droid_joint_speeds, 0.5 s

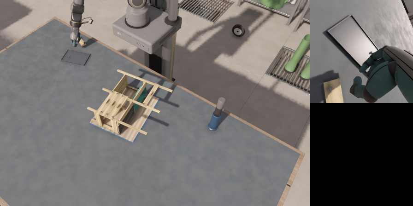R joints 44 40 -13 120 -99 -33 31, 319 -265 31, -12 -16 -98, 94 30 -16, 5, tips 15 27 91, 15 52 92, 5 36 62. Torso joints 566. Base. Camera 1042 854 1138, -48 -35 -81, -60 80 1

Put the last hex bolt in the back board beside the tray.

[-0.44, -0.05, 0.08, 0.00, 0.48, 0.94, 1.57, 0.94, 0.000, 0.000, 0.000, 0.000, 0.000, 0.000, 0.000, 0.000, 0.000, 0.000, 0.000, 0.000, 0.000]
